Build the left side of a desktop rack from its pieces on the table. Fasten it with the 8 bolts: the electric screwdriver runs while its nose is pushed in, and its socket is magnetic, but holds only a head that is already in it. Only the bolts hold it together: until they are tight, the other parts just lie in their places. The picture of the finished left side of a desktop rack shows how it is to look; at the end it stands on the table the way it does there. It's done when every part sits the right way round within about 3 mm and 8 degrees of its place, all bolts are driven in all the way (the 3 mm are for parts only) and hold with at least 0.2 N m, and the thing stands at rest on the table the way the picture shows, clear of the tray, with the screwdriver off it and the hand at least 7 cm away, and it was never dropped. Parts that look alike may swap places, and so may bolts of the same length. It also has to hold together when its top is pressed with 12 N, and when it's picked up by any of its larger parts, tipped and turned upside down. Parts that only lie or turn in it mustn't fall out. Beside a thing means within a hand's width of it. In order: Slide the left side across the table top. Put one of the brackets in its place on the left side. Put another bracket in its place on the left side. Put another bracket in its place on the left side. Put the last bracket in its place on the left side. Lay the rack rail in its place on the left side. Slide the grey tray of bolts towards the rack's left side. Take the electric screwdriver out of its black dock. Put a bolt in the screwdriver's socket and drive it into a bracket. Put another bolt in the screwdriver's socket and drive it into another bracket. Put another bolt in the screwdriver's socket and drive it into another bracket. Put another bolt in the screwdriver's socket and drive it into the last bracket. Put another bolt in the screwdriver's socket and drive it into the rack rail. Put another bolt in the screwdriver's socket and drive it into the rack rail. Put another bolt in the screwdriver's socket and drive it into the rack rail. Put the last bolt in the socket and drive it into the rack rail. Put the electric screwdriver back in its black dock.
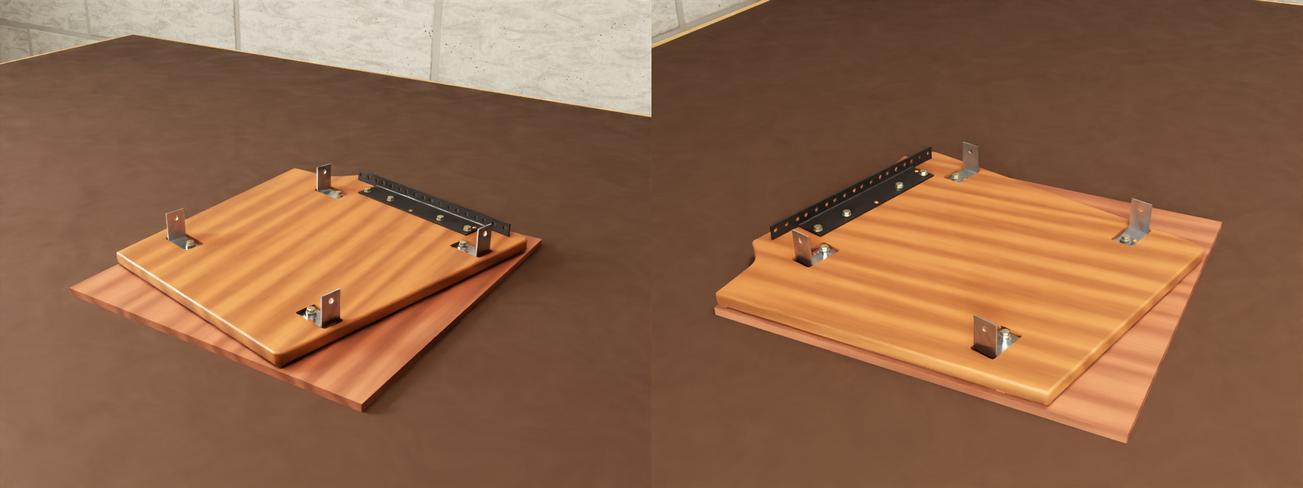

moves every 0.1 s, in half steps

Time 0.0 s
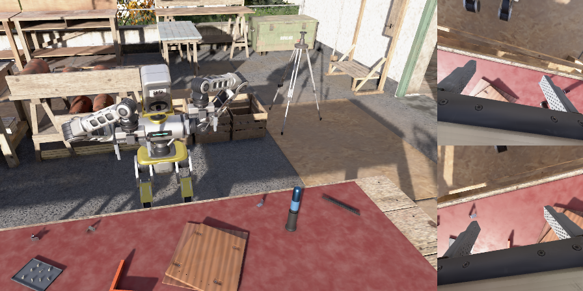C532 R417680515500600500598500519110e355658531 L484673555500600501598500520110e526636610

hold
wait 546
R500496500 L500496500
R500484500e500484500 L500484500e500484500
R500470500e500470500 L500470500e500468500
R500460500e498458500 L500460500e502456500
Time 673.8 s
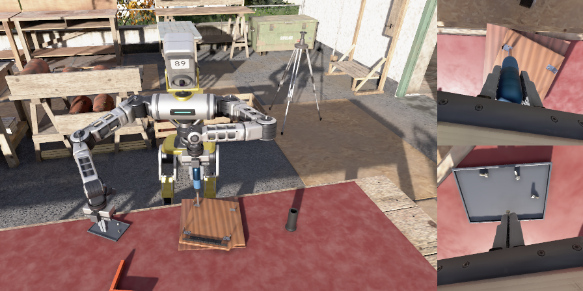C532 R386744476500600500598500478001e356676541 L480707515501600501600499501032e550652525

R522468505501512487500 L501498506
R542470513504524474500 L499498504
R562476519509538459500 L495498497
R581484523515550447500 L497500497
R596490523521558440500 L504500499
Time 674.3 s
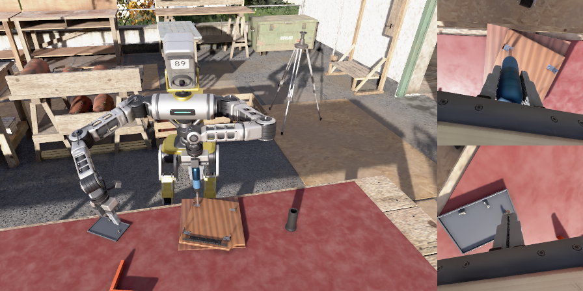C532 R402737481534594503580472447001e353677544 L479707515501600501600499501032e550652524

R603492528529558436500 L505500503
R603488528534554435500 L497500505
R600488527541550435500 L494500499
R600490527547546434500 L498500492
R599490529551538435500 L503500495
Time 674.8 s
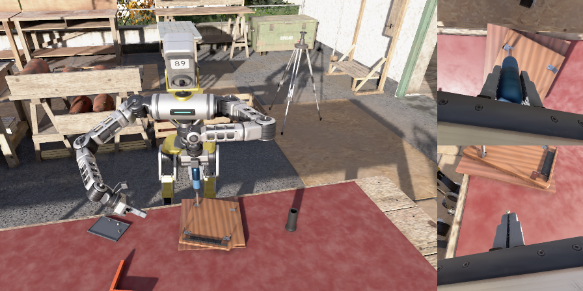C532 R429735488583556503524470408001e353689550 L479707515501600501600499501032e550652524

R593488530554532439500 L505500505
R581488525548524448500 L501500506
R572490519538516459500 L494500501
R562492511523508474500 L498500498
R552496505511504487500 L504500499
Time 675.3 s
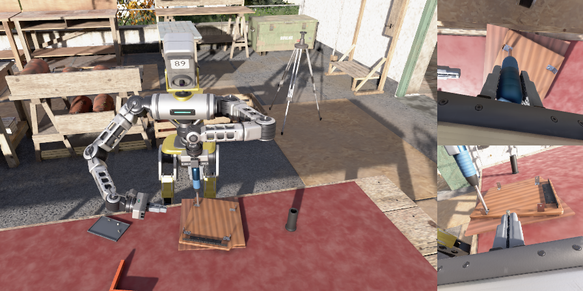C532 R449732493598520502502499400001e360702554 L479708515502600501600498501032e549652524

R537498500
R523500501 L501500504
R510500500
L498502500
hold
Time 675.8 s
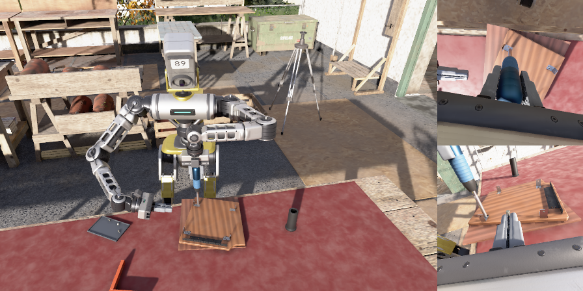C532 R454732493598519501501500400001e363704552 L479708515501600500600499501032e550652525

hold
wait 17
L502504500
hold
L502506500
hold
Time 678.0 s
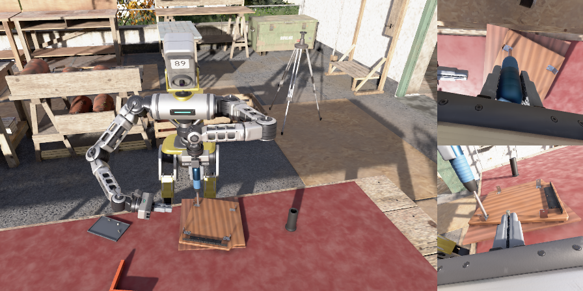C532 R454732493598519501501500400001e363704552 L479708515501600501600499501032e550652525

L500506500
L500508500
hold
L502508500
L502508500
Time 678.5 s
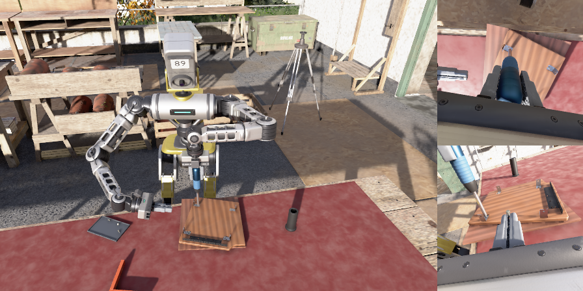C532 R454732493598519501501500400001e363704552 L479708515501600501600499501032e550652525

hold
L500508500
hold
hold
hold
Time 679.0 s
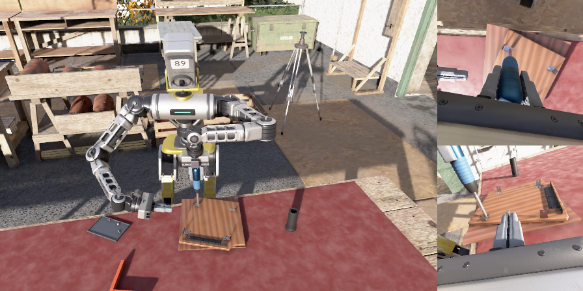C532 R454732493598519501501500400001e363704552 L479709515501600501600499501032e550653525

L500508500
hold
hold
L502508498
hold
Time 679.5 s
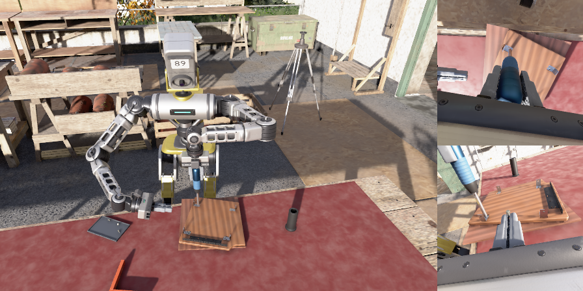C532 R454732494598519501501500400001e363704552 L479709515501600501600499501032e550653524

L500508500
L500508500
hold
L500508500
L500510500
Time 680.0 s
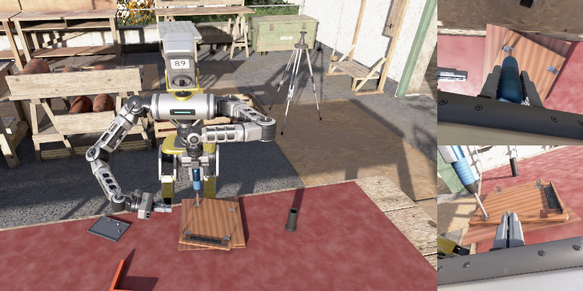C532 R454732493598519501501500400001e363704552 L479709515501600501600499501032e550653524

hold
hold
L502508498
hold
hold
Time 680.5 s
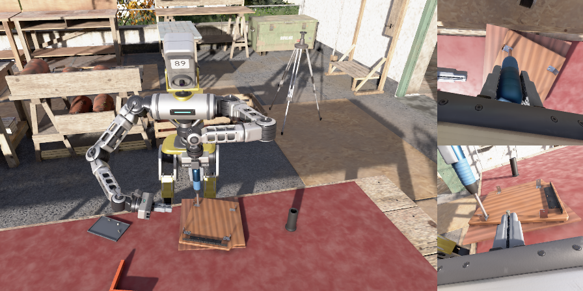C532 R454732494598519501501500400001e363704552 L479709515501600501600499501032e550653524

hold
hold
hold
hold
hold
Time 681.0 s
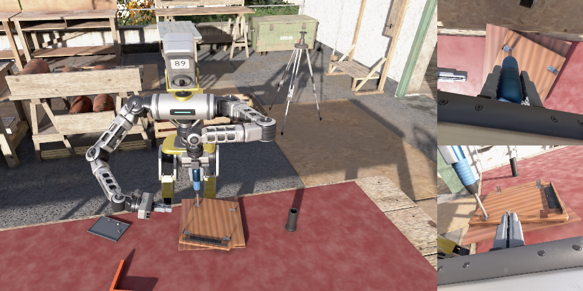C532 R454732493598519501501500400001e363704552 L479709515501600501600499501032e550653524

hold
hold
hold
hold
L500508500
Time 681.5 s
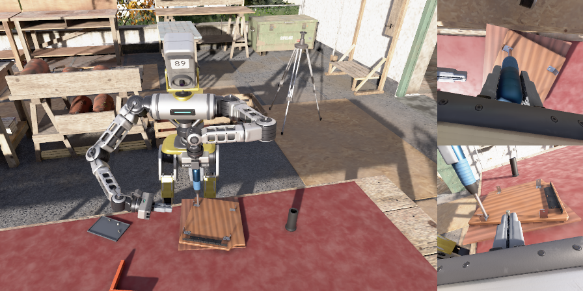C532 R454732493598519501501500400001e363704552 L479709515501600501600499501032e550653524

hold
hold
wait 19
L502506498
L502502498
L500500500
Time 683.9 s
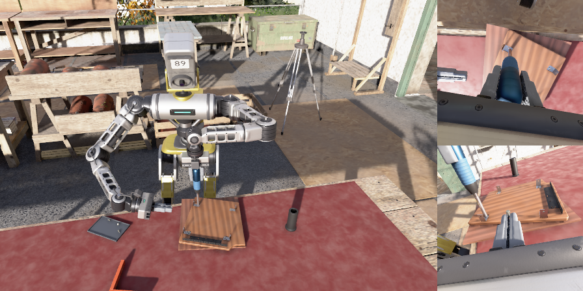C532 R454732493598519501501500400001e363704552 L479709515501600501600499501032e550653524

L500498500
L502498500
L502500500500498500500
L502500500500496500500
L500498500500496498500
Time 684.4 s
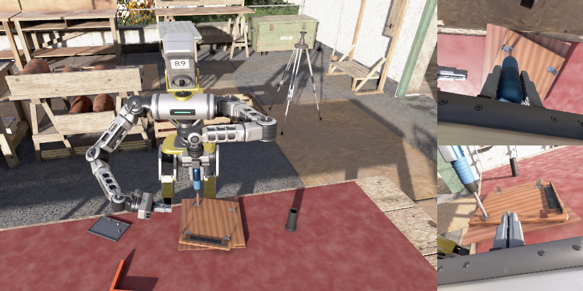C532 R454732493598519501501500400001e363704552 L480709515501600501600499503032e551653525

L500498498500496498500
L500494498
L500492500
L500490500
hold
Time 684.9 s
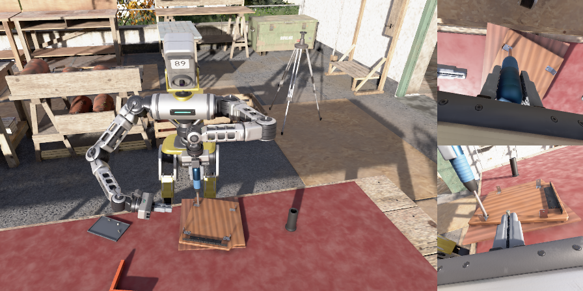C532 R454732493598519501501500400001e362704552 L480708515502600501600498505032e550652525

R500500500
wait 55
L500496500
L500484502
L500470502500502500500
L500460502500504500500
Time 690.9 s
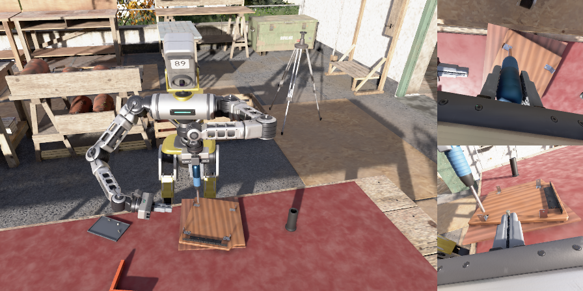C532 R454732493598519501501500400001e363704552 L480703515502600501600498503032e550651525

L498460498500506500500
L492470494
L484478485e485484497
Re497496497 L473476471
L460470460
